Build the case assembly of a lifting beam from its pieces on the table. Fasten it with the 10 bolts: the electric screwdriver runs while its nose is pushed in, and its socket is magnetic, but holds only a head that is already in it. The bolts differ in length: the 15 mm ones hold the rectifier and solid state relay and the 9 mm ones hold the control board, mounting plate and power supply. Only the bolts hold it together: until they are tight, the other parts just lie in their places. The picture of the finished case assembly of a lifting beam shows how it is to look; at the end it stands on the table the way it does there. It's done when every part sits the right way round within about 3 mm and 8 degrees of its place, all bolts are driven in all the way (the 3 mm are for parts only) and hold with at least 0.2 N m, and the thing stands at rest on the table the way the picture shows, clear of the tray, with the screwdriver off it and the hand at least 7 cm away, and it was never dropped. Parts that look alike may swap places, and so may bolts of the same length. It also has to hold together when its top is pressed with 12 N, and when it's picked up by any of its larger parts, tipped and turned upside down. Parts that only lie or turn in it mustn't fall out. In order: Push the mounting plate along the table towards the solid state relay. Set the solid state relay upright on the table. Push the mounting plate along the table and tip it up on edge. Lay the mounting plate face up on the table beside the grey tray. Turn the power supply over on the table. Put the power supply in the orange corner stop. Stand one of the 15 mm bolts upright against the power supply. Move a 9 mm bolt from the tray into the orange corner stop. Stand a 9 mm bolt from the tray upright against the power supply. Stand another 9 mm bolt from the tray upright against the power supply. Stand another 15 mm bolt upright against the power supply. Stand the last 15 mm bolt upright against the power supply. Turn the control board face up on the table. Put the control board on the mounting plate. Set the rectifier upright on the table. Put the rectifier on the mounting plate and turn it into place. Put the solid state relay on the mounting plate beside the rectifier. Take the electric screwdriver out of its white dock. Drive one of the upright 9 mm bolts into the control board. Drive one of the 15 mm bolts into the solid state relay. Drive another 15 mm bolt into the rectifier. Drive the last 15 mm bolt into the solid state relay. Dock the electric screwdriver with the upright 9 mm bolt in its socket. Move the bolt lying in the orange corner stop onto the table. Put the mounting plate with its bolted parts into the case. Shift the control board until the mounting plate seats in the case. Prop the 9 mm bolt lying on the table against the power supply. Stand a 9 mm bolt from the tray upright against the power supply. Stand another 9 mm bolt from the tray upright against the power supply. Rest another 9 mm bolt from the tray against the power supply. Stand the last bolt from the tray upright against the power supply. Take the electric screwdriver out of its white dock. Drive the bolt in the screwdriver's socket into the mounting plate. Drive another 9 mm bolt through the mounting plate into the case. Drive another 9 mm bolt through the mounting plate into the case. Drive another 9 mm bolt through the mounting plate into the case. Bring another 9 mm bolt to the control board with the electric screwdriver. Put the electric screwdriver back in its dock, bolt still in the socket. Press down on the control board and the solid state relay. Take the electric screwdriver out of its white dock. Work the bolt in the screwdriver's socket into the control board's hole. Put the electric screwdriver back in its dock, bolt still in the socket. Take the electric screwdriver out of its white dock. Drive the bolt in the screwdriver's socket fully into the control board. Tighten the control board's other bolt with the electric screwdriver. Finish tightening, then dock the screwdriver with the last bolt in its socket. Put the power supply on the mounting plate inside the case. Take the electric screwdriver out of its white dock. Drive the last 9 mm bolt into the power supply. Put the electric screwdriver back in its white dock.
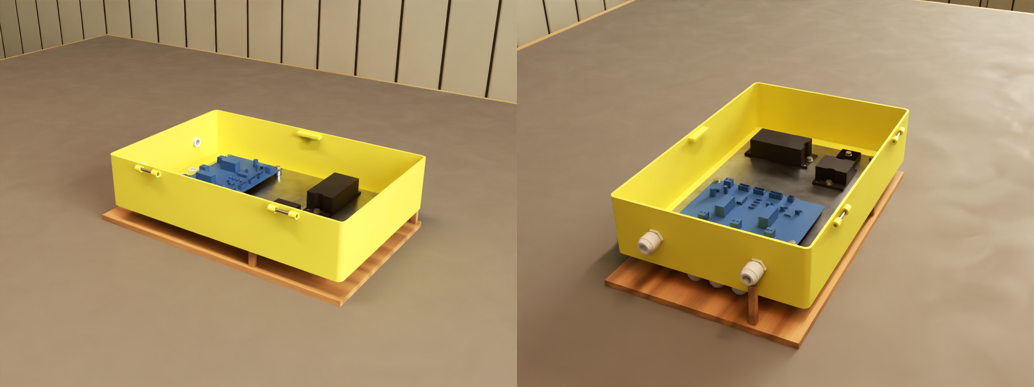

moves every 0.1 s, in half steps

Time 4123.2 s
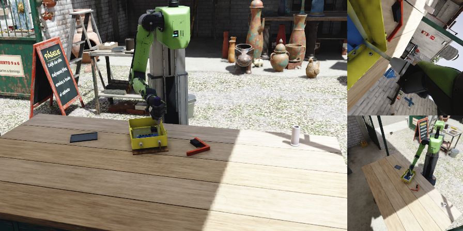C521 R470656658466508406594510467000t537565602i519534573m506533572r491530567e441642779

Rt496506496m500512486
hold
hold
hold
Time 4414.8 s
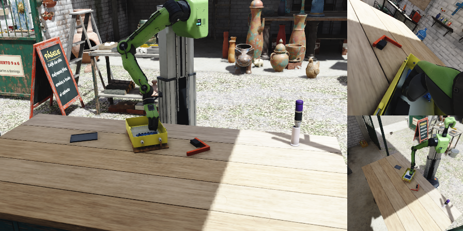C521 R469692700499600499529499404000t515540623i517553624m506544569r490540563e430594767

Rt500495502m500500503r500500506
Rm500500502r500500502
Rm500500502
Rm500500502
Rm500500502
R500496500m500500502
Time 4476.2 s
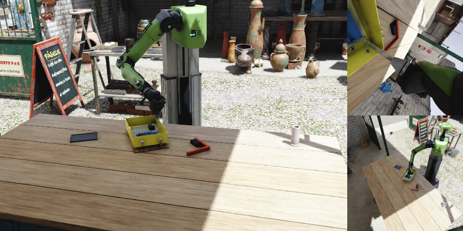C521 R473651663484515402598518487000t536565602i520535572m506534571r491530567e425617775

hold
hold
Rm499507483
Ri502510481
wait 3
Rm500507483
hold
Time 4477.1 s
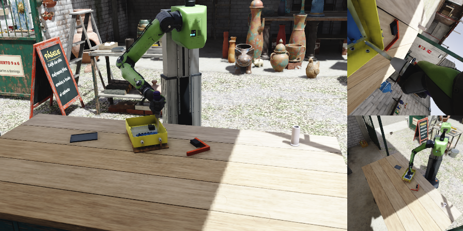C521 R473651663484515402598518487000t536565602i520535572m505534571r491530567e425617775

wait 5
Rm501507483
hold
hold
hold
hold
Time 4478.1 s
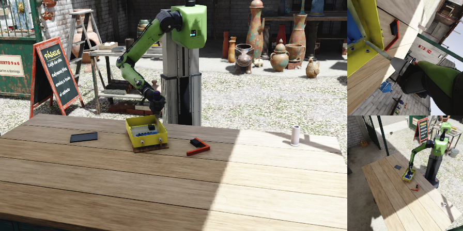C521 R473651663484515402598518487000t536565602i520535572m506534571r491530567e425617775

hold
hold
hold
hold
Rm500507483
hold
hold
Ri501510480
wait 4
Rr499512482
hold
hold
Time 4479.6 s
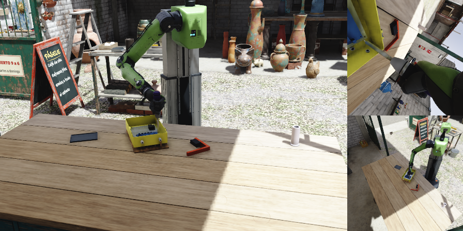C521 R473651663484515402598518487000t536565602i519535572m506534571r491530567e425617775

hold
R503500505
R504502509501498502500m499507482
R504504509
R503502505
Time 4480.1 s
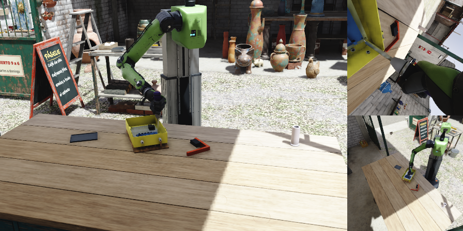C521 R473652664485515402597519488000t536565602i519535572m505534571r491530567e426617776

R499504503i502510481
R498504501503502501500
R499506503m500507483
R501504502502502499500
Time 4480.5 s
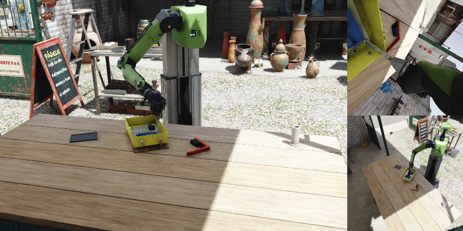C521 R473653664484515402597519487000t536565602i520535572m505534571r491530567e427618776

hold
R499500503
hold
hold
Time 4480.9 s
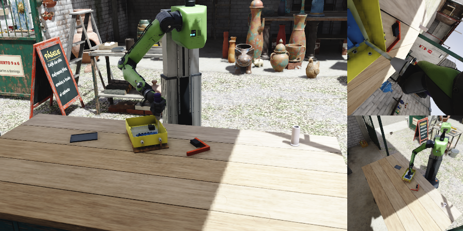C521 R473654664483515402597519486000t536565602i520535572m505534571r491530567e427619776

Rm501507483r499512481
hold
hold
hold
hold
hold
hold
hold
hold
Rm500507482
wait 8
Ri502510480
hold
hold
hold
hold
hold
hold
Rm499507483
hold
hold
hold
Rm500507483
hold
hold
R501498502
R501500502
hold
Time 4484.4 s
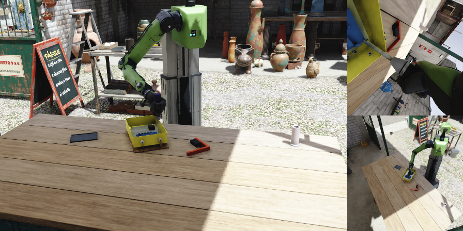C521 R473654663483515403597519486000t536565602i520535572m505534571r491530567e427619776

R499500503
R499500503
R499502503
Rm501507483
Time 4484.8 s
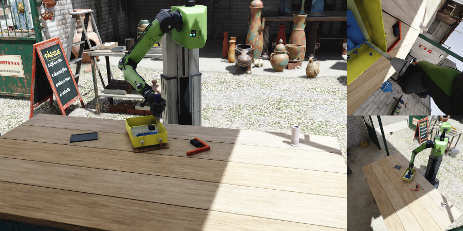C521 R473655664483515403597519486000t536565602i520535572m505534571r491530567e428620777

R501500502503502501500r498512481
R501500502
hold
hold
R499498503
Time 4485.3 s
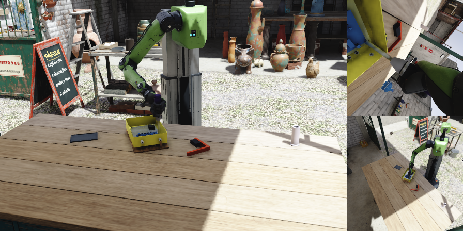C521 R473655663482515403597519485000t536565602i520535572m506534571r491530567e428620777

Rm500507483
hold
Rr499512481
hold
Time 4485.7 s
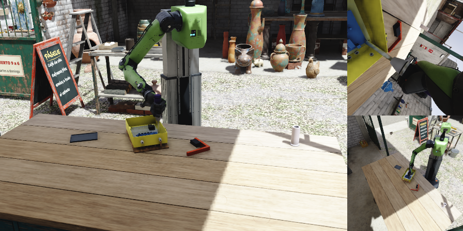C521 R473655663482515403597519485000t536565602i520535572m506534571r491530567e428620777

hold
hold
hold
hold
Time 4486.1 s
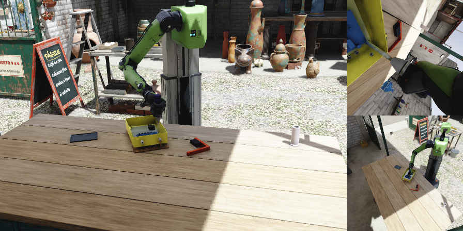C521 R473655663482515403597519485000t536565602i520535572m506534571r491530567e428620777

hold
Rt497509494
hold
hold
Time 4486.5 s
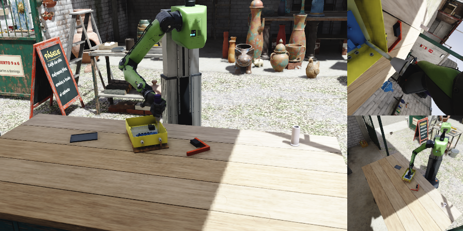C521 R473655663482515403597519485000t536565602i520535572m506534571r491530567e428620777

hold
Ri502510481
hold
hold
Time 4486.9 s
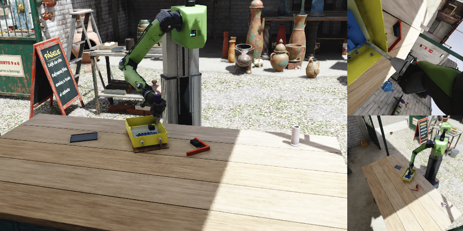C521 R473655663482515403597519485000t536565602i520535572m506534571r491530567e428620777

hold
hold
Rr499512482
hold
hold
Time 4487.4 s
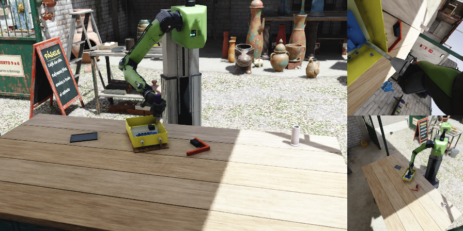C521 R473655663482515403597519485000t536565602i520535572m506534571r491530567e428620777

hold
hold
hold
hold
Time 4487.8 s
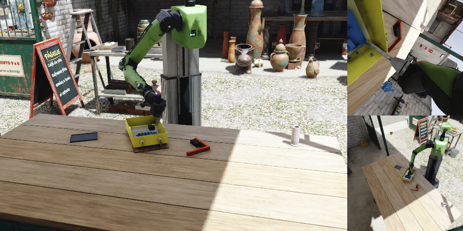C521 R473655663482515403597519485000t536565602i520535572m506534571r491530567e428620777

hold
hold
hold
Rm499507483
hold
hold
hold
Rm500507483
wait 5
Ri501510480
Rr500512481
hold
hold
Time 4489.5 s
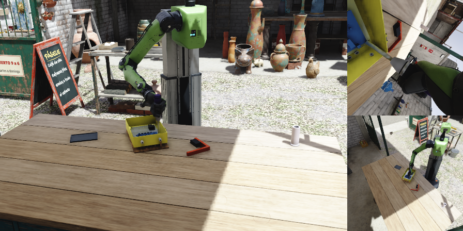C521 R473655663482515403597519485000t536565602i519535572m506534571r491530567e428620777

Rm501507483
Rr499512481
hold
hold
hold
hold
Ri502510481
Rm500507483
hold
hold
Rt498509495
Rr498512481
hold
hold
hold
hold
hold
hold
Rt497509494
hold
hold
Rt498509494
Rr499512481
Rm499507483
hold
hold
hold
Ri502510480m500507483
hold
hold
hold
Rt497509494
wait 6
Rm501507483
hold
R502498504
hold
hold
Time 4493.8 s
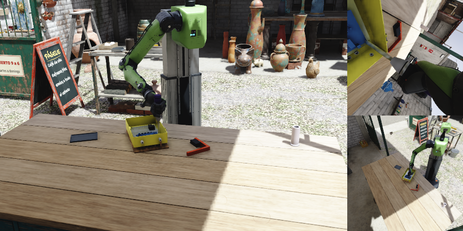C521 R473655664482515403597519485000t537565602i520535572m506534571r491530567e429621777

Rr499512482
hold
Rt497509495m500507483
hold
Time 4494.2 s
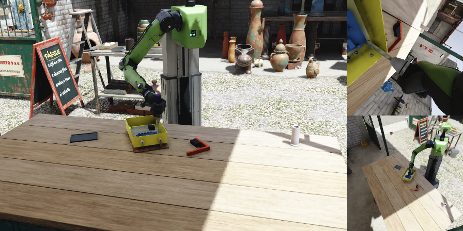C521 R473655664482515403597519485000t537565602i520535572m506534571r491530567e428620777

hold
hold
hold
hold
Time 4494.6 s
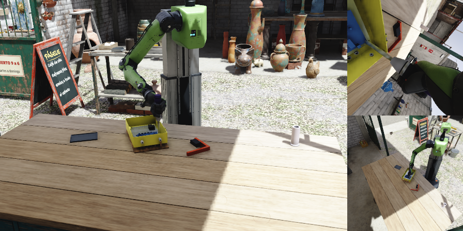C521 R473655664482515403597519485000t537565603i520535572m506534571r491530567e428620777

hold
hold
hold
hold
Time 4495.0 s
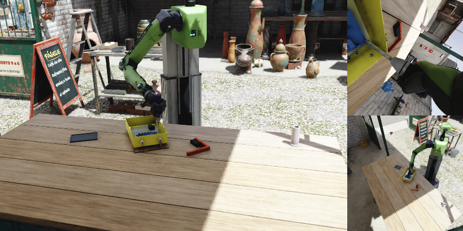C521 R473655664482515403597519485000t537565603i520535572m506534571r491530567e428620777

Rm499507483
hold
hold
Rt497510494
